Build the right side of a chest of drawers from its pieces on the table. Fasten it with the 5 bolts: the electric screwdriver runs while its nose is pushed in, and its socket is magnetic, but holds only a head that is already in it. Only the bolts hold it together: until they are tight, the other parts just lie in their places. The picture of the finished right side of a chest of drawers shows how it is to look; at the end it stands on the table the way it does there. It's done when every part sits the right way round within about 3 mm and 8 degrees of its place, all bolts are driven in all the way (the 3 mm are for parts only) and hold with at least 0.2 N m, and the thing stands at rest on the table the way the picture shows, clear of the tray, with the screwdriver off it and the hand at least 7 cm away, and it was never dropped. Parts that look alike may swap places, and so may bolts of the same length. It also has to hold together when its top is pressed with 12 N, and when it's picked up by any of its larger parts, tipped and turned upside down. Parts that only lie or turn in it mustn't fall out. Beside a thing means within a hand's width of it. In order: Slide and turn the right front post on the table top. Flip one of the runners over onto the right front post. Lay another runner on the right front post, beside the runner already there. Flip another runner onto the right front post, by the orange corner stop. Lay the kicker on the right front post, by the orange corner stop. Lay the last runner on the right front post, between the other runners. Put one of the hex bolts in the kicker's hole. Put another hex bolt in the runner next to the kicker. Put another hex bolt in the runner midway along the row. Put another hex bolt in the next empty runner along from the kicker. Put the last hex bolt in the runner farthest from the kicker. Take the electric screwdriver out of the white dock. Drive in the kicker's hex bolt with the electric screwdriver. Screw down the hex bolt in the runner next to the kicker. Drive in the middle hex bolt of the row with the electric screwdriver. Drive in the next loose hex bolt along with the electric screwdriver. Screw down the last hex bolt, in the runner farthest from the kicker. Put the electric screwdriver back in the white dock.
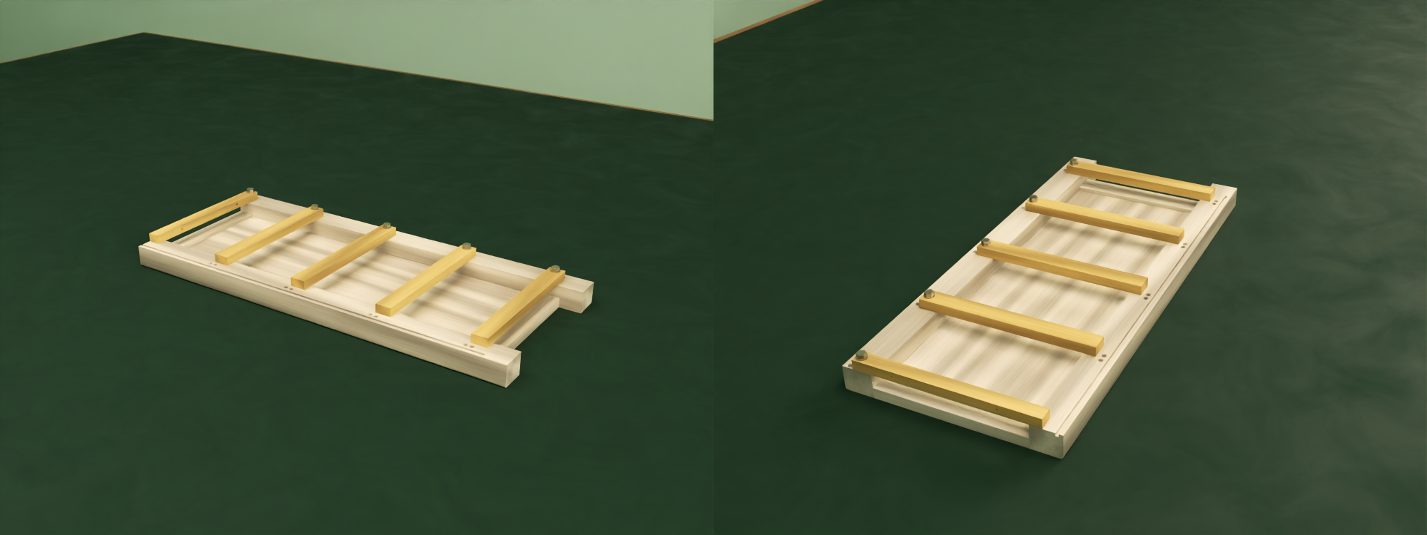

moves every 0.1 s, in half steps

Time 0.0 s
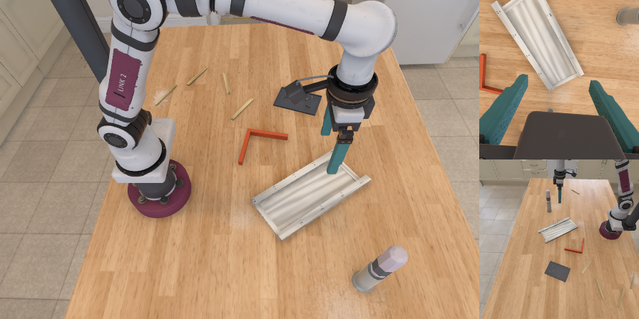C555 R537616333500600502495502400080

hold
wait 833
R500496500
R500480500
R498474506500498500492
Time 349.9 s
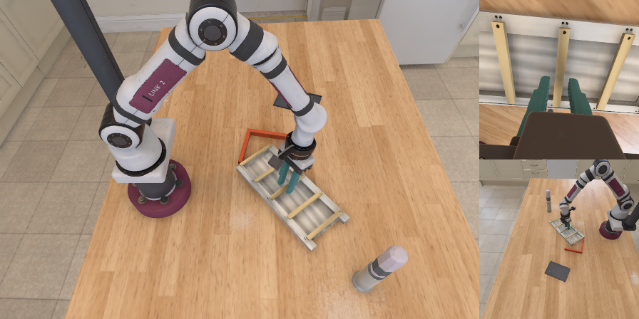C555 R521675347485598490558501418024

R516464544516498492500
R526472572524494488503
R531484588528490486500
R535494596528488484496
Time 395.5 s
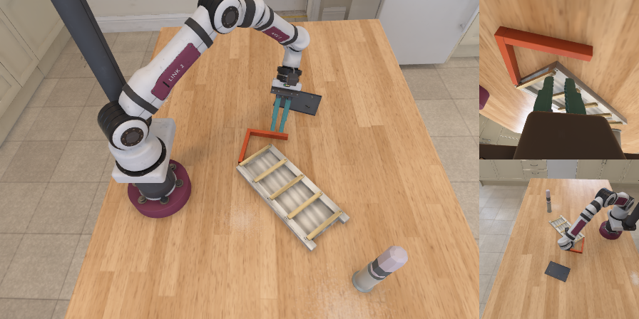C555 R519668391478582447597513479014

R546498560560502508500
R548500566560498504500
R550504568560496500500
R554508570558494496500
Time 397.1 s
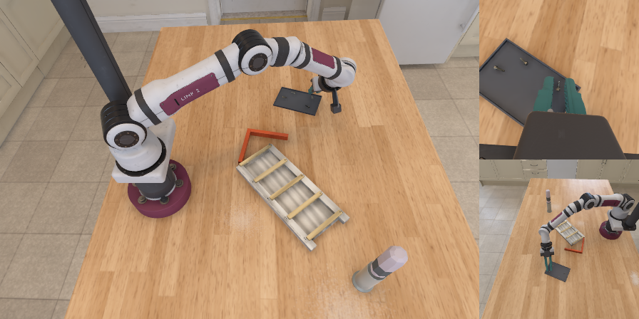C555 R554674436491579561599502512014

hold
hold
R500500500
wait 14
R500506502500504500500
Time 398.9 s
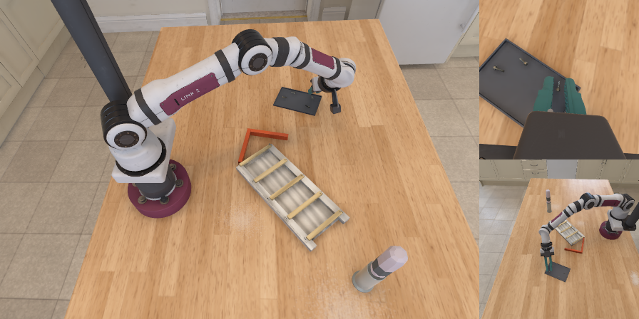C555 R554674437492579561599502511014

R500514502500510500500
R500520502500512498500
R500524500500510498500
R500524500
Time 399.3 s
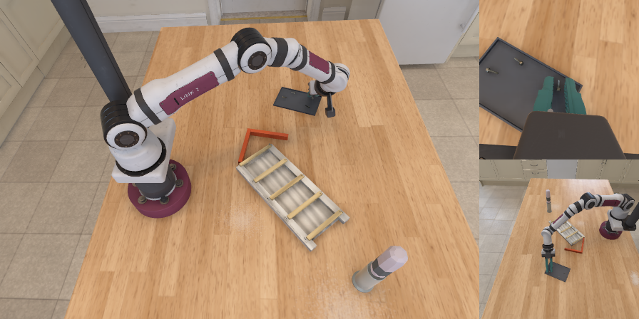C555 R554678437496579562600501505014

R500520498
R500512498
hold
hold
R500500500500500500486
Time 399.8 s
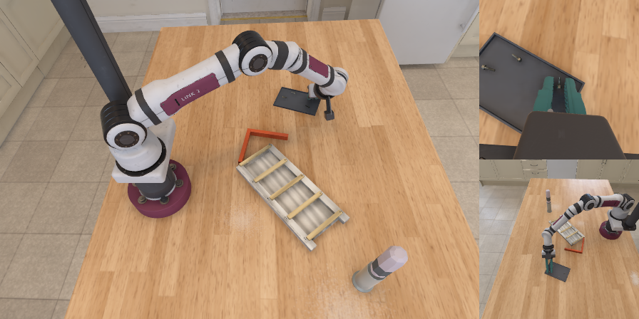C555 R554681437497579561600501504014

hold
hold
hold
hold
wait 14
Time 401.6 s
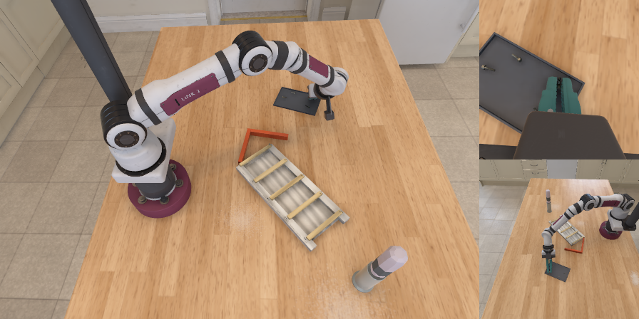C555 R554681437497579561600501504006

R500494500
R498476500
R494460492498500504500
R486458466490502514500
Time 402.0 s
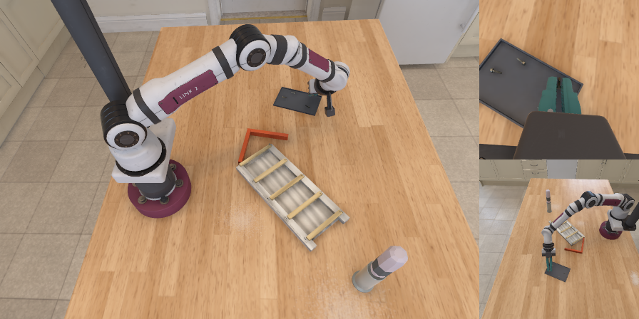C555 R553675435496579561600503503006

R478464440478506526500
R468472424470508534500
R463478416466512536500
R461484414462514534500
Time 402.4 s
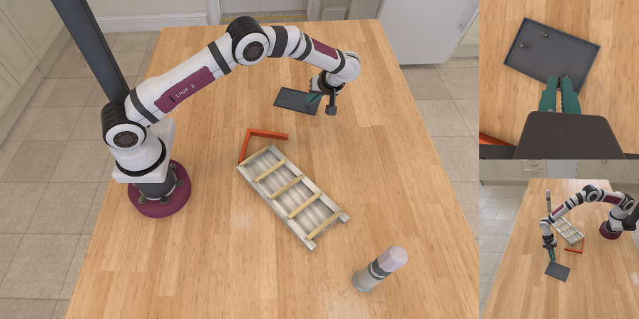C555 R547669420481587545597524493006

R461488418460516532500
R461490418458518530500
R463490416456518528500
R463492418454520526500
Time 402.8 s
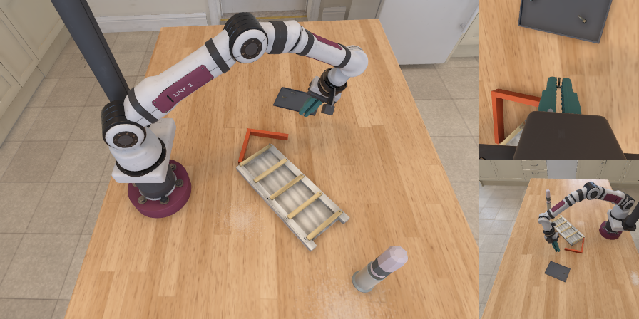C555 R540667403468592522588538472006

R464494420452522524500
R464496420450522522500
R466498422448524520500
R468502426446524518500
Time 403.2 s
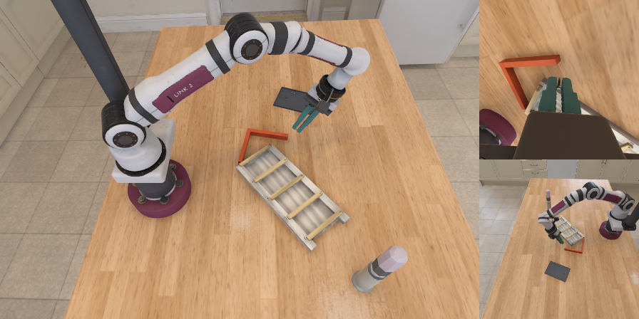C555 R534666390458591501577536448006

R468504428444524516500
R468508432440524512500
R470510440440522508500
R476512452444520506500
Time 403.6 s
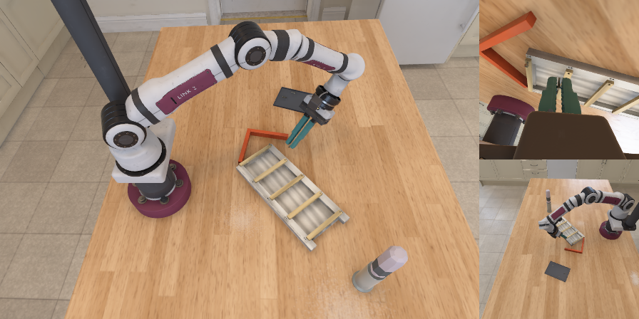C555 R527667375447580471562513423006

R482516464454516502500
R488522476472508500500
R494522484
R498514492
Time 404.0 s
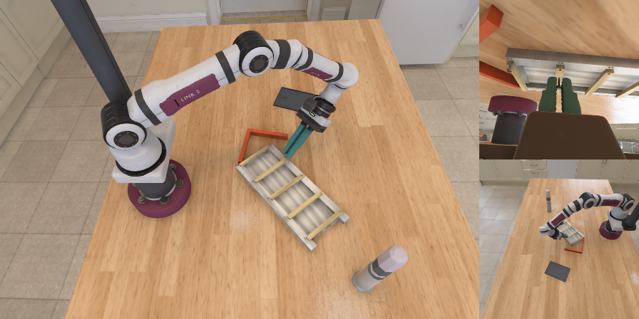C555 R525672371445574461558500418006

hold
hold
R500500500
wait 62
R500504500
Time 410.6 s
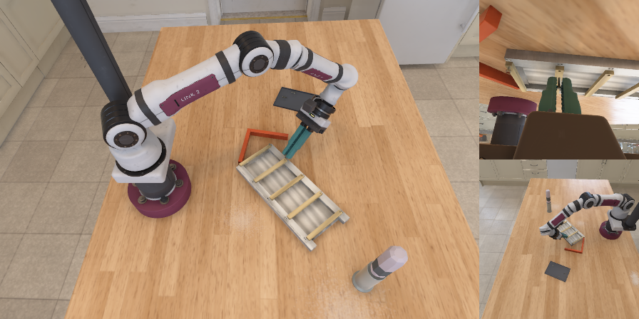C555 R525672371445574461558500418006

R500506502
R500508502
R500508500
hold
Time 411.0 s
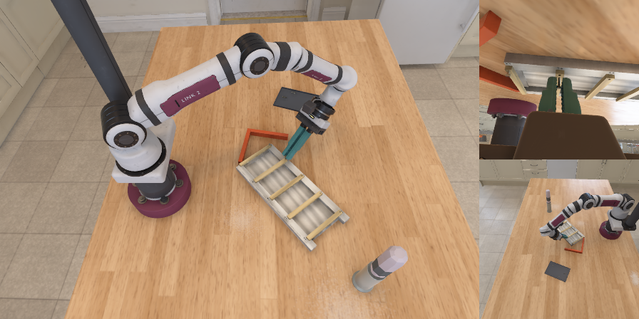C555 R525673371445574461558500418006

R500502500
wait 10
R500502500
R500506500
R500508500
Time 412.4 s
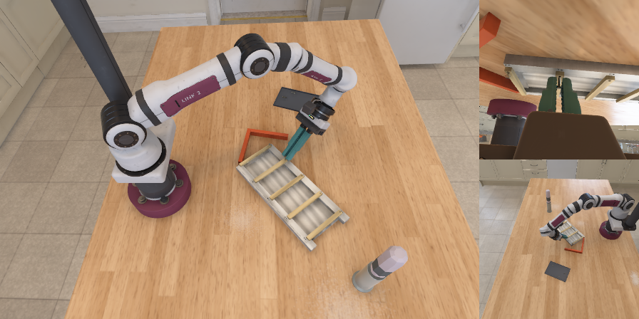C555 R525674371445574461558500418006

hold
R500502500
hold
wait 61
R500502500
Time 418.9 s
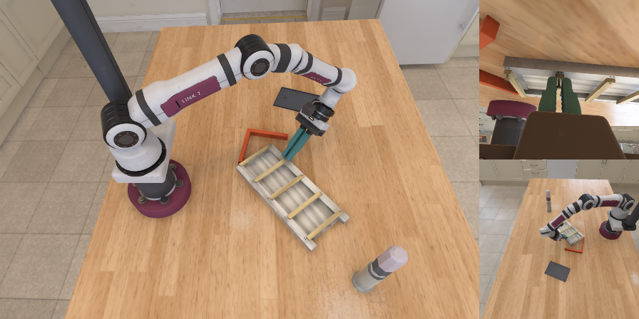C555 R525675371445574461558500418006

R500506502
R500506502
hold
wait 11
R500500500500500500514
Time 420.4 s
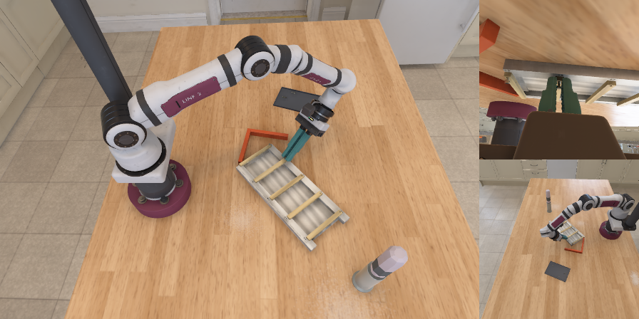C555 R525676371445574461558500418006

R500500500500500500508
hold
hold
hold
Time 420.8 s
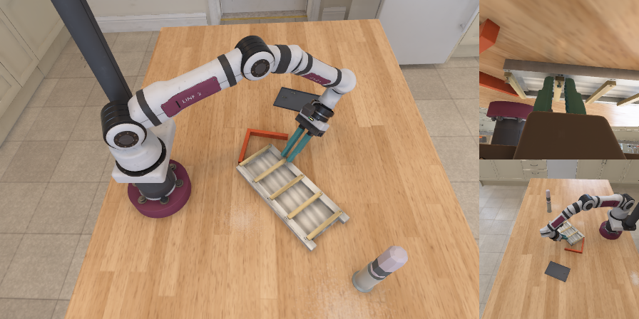C555 R525676371445574461558500418014

hold
hold
hold
hold
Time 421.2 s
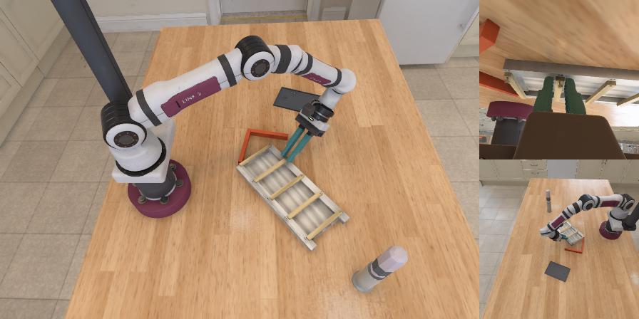C555 R525676371445574461558500418014

hold
hold
hold
hold
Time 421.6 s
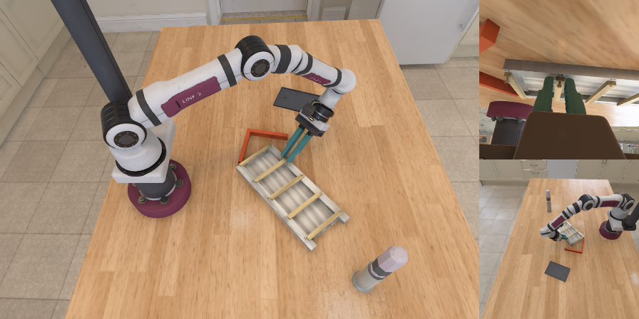C555 R525676371445574461558500418014

hold
hold
hold
hold
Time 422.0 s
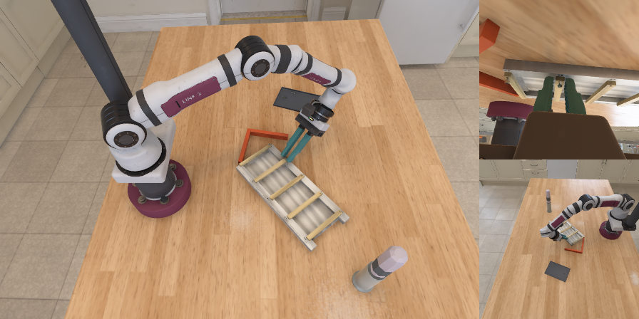C555 R525676371445574461558500418014

hold
hold
hold
hold
